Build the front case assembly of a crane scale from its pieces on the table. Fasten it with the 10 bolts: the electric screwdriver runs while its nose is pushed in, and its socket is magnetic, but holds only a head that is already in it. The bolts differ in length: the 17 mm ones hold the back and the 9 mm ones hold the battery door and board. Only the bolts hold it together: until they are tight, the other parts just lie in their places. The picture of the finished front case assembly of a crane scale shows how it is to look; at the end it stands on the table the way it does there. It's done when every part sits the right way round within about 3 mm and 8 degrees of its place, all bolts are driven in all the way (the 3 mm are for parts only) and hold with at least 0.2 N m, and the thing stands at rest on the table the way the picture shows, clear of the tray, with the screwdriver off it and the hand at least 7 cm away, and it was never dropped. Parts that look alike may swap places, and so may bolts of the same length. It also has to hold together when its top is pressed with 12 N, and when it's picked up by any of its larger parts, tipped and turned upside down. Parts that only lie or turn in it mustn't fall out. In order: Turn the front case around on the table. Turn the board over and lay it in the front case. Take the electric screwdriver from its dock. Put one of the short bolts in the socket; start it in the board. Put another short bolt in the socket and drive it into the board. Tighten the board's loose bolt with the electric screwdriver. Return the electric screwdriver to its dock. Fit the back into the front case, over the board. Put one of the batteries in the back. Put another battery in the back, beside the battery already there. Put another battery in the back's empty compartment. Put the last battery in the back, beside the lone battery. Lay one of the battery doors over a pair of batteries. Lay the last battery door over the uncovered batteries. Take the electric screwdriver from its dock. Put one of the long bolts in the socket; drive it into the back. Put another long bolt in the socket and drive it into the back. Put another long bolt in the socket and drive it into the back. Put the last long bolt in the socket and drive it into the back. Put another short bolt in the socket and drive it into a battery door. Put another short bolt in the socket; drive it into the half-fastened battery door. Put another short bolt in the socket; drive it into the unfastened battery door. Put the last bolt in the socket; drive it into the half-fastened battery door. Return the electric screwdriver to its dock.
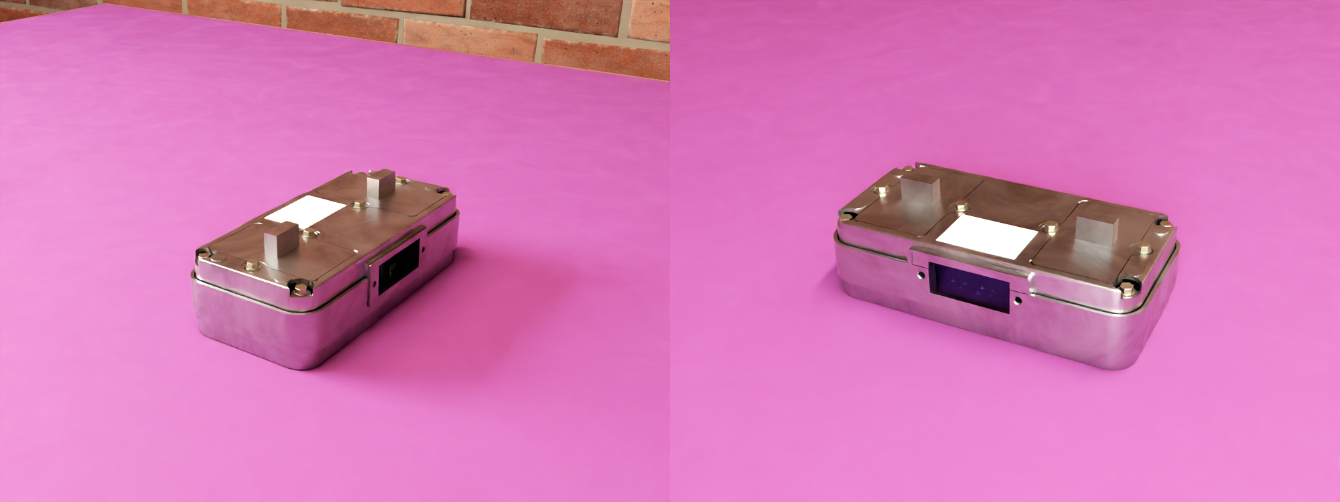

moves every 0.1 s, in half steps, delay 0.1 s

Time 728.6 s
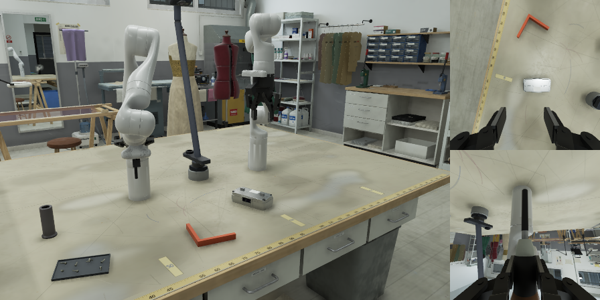C516 R419582563481542589402500479030e432495549 L530561566500600498420501560059e531492645

R606506526500528500500
R607508519500528500500
R609510516501528498500
R610510510501528498500
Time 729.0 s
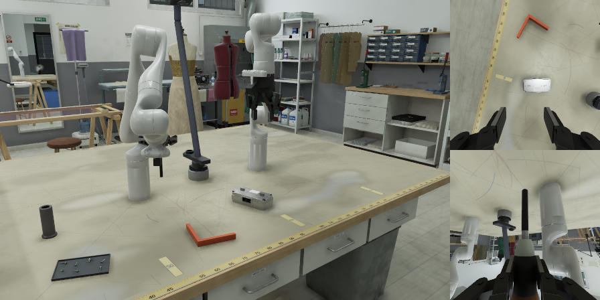C516 R442583568498542591400500497030e437495551 L530561566500600498420501560059e532492645

R610510505500526500500
R609512502500526500500
R608516500501526498500
R607518497501528498500
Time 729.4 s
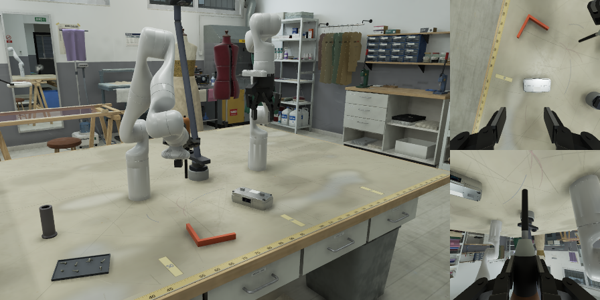C516 R465586570514542590401500515030e443498552 L530561566500600498420501560059e532492645

R608516495500528500500
R610516496500526500500
R609514498500526500500
R608514500501526498500
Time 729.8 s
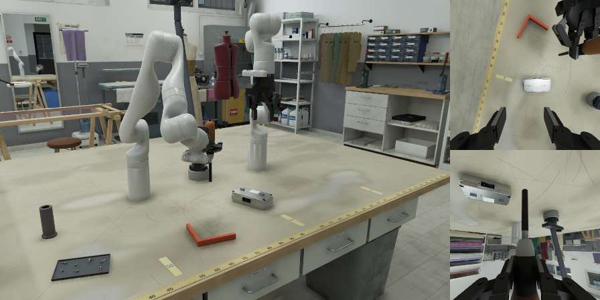C516 R488589569530542586405500533030e449500552 L530561566500600498420501560059e532492645

R609514498501526498500
R609514498500528500500
R607514497498528499500
R600514498498524499500
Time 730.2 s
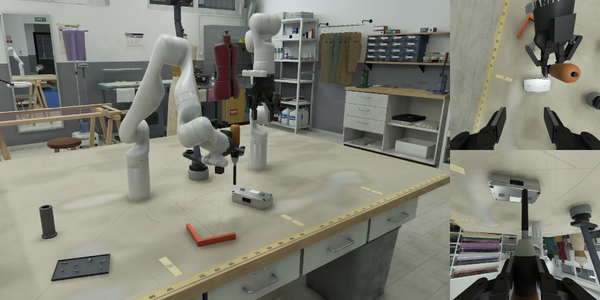C516 R511592569545541579413500549030e455502554 L530561566500600498420501560059e532492645

R589514497500522500500
R569508497500518500500
R548506498500514500500
R526504498
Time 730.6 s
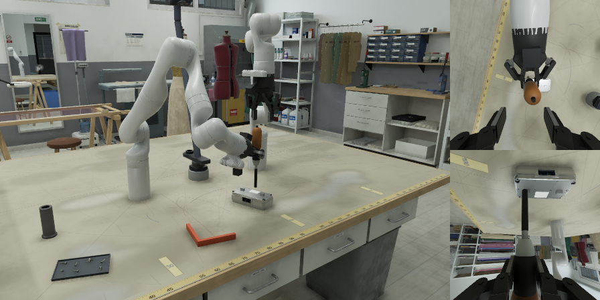C516 R528594569555542572420500560030e459504556 L530561566500600498420501560059e532492645

hold
R503500499
hold
hold
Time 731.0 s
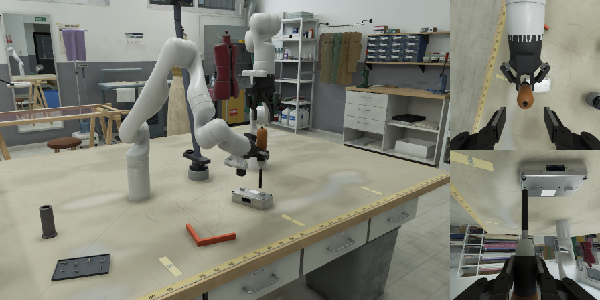C516 R530594569557542571422501562030e459504556 L530561566500600498420501560059e532492645

hold
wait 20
L500510500
L501524503
L501538503
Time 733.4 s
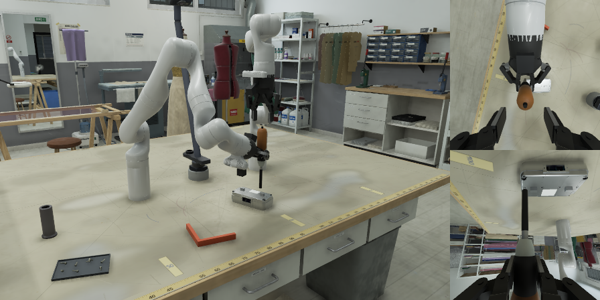C516 R530595569557542571422500562030e459504556 L530564567500600498420501560059e531491645

L499542502
L499546502
L500546500
L500544500
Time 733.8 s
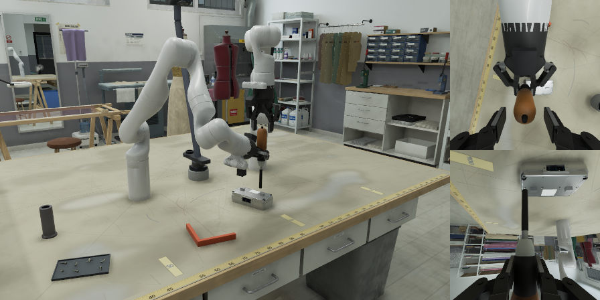C516 R530595569557542571422500562030e459504556 L530573567500600498420501560059e531491646

L497544501
L497540501
L500532500
L500518500
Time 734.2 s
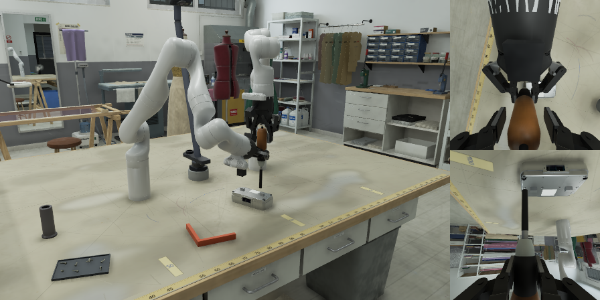C516 R530594569557542571422500562030e459504556 L530582567500600498420501560059e531491645

hold
hold
hold
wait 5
L500500500500500500461
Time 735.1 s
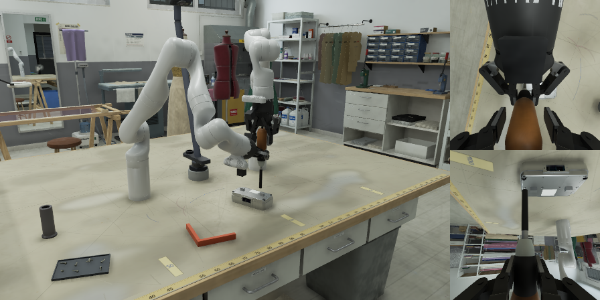C516 R530595569557542571422500562030e459504556 L530583567500600498420501560059e531491645

hold
hold
hold
hold
hold
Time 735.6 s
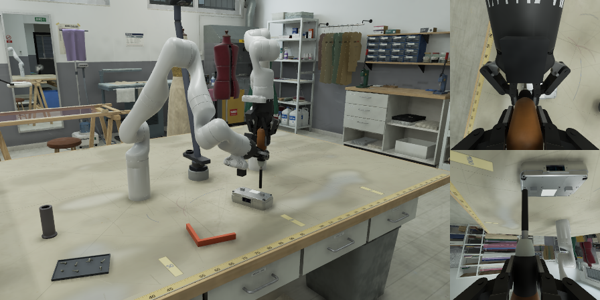C516 R530595569557542571422500562030e459504556 L530583567500600498420501560036e531491645

hold
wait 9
R500498500500502500528
R500500500
hold
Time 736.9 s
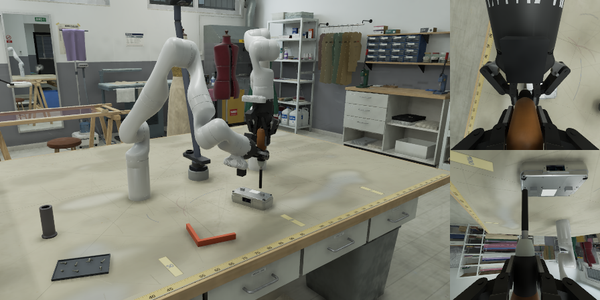C516 R530595569557542571422501563031e459504557 L530583567500600498421501561036e530491645

R498502499500500500500
hold
hold
hold
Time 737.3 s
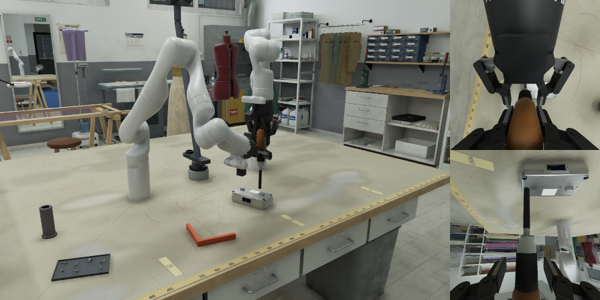C516 R530594569557541571422501563058e459504556 L530583567500600498420501560036e531491645

hold
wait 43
R495496493
R488488480
R475480462e488498492
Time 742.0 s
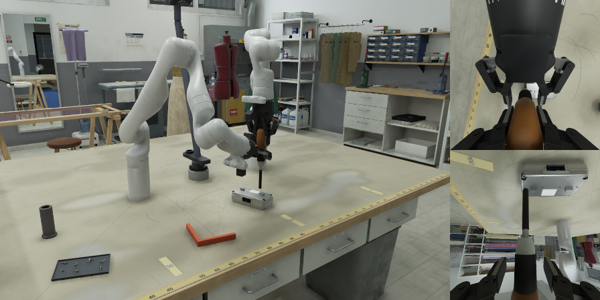C516 R529594568557541571422501563058e458503556 L530583567500600498420501560036e531491645

R460476450499498502500
R443482441496490503500
R428494438493482505500
R420514441489474508500
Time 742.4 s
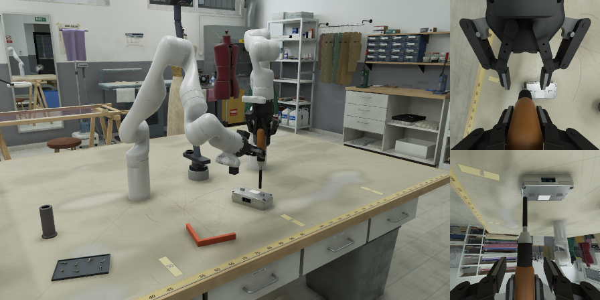C516 R519590557554544572419501559058e454504551 L530583567500600498420501560036e531491645

R416526445486468511500
R414534444484466510500
R414534444482466509500
R416534445480466508500
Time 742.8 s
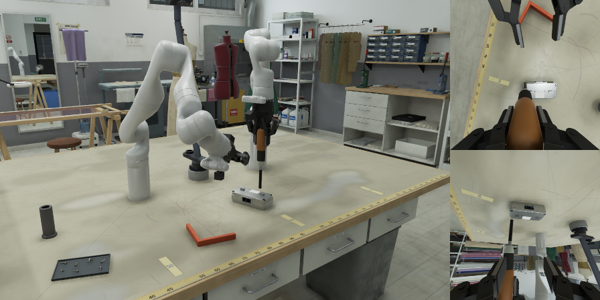C516 R503594546537554576410501543058e453508546 L530583567500600498420501560036e531491645

R416532445481464506500e507522481
R414532444481464506500
R414534444479464505500
R416534445478464502500
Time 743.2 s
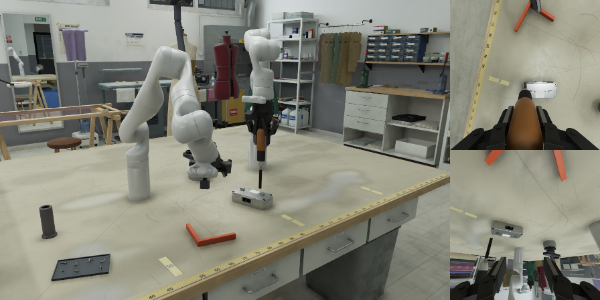C516 R483601533513567573401502516058e453512540 L530583567500600498420501560036e531491645

R416534445478466502500
R416534445479466501500
R417532443479464501460
R417532443480464499460
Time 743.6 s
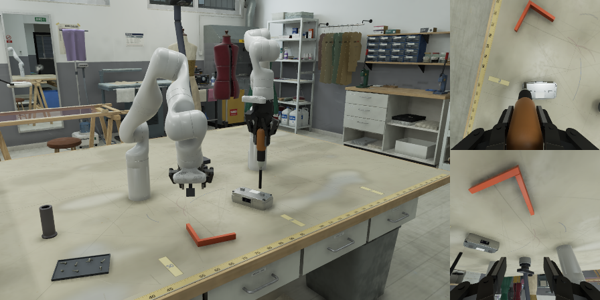C516 R464608521496577563400502491058e451513538 L530583567500600498420501560036e531491645

R418532444479466496460
R417532443478466495500
R416532445478464495470
R417530443479464493500e478480509
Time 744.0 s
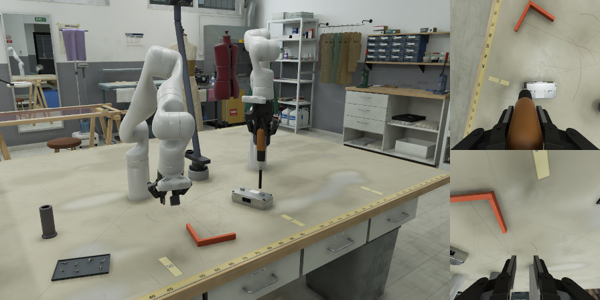C516 R446615509484586549406502466008e446510538 L530583567500600498420501560036e531491645

R417532443480466492500
R417530443480466490500
R418528444481466488500
R419528443481466488500
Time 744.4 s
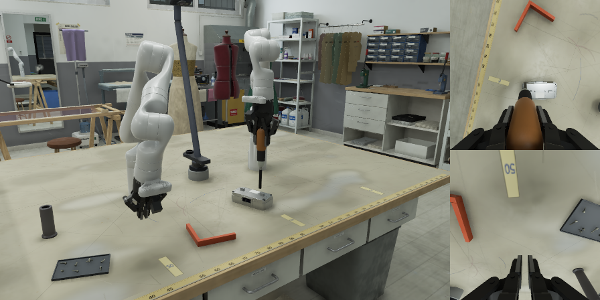C516 R428622496480593532418502443009e438506537 L530583567500600498420501560036e531491645

R421530443484466487500
R420530445485466485500
R418532444485466485500
R418530444486466484500e413496482
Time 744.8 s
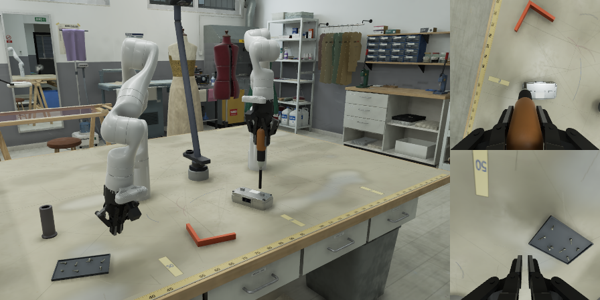C516 R410629484484597517435503424009e425505534 L530583567500600498420501560036e531491645

R419532447487468482500e385502479
R422530451489470483500e382508480
R435528455489474486500
R456526468492480489500
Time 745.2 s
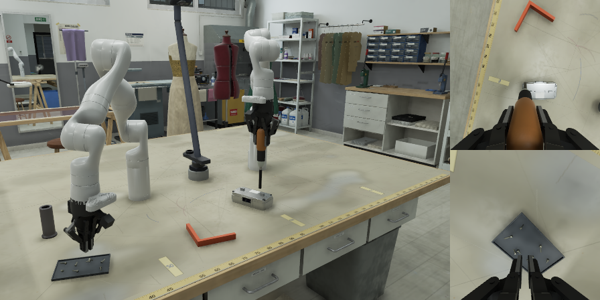C516 R394635473492600506455502411009e403507529 L530583567500600498420501560036e531491645

R470524480497488494500
R488518492
R496508498499500497500
R500500500498500499500
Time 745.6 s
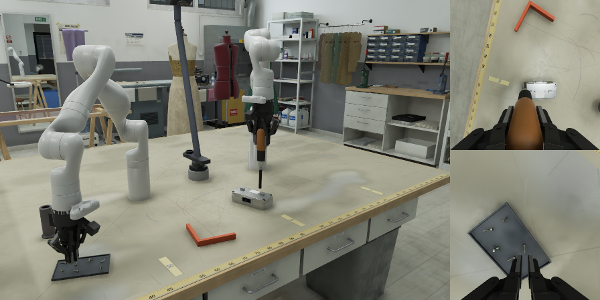C516 R388640469496600504462502408009e397510527 L530583567500600498420501560036e531491645

hold
R500500500
hold
hold
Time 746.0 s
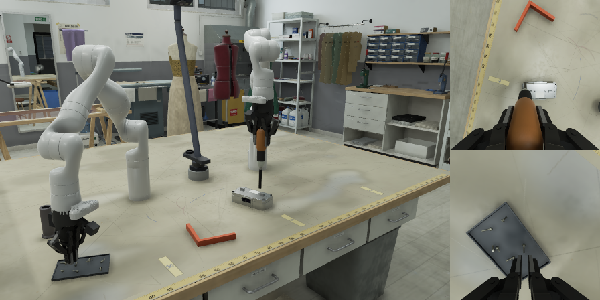C516 R388640469496600503462502408009e397509528 L530583567500600498420501560036e531491645

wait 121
R500506500
R502514501
R501520503
R501518503
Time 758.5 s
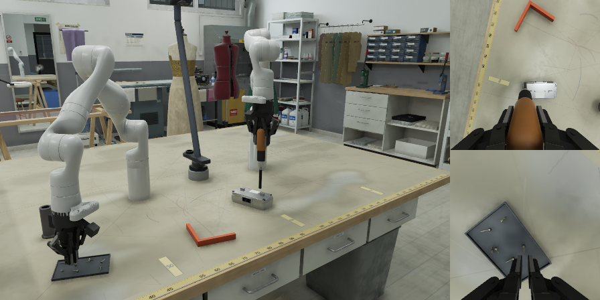C516 R388641469496600504462502408009e397510527 L530583567500600498420501560036e531491645

R500510500
hold
hold
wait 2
R500500500
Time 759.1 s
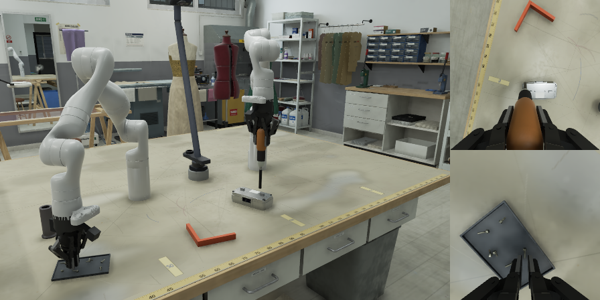C516 R388644469496600503462502408009e397511526 L530583567500600498420501560036e531491645

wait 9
R499502502
R499506502
R499510502
R500512500
R500512500
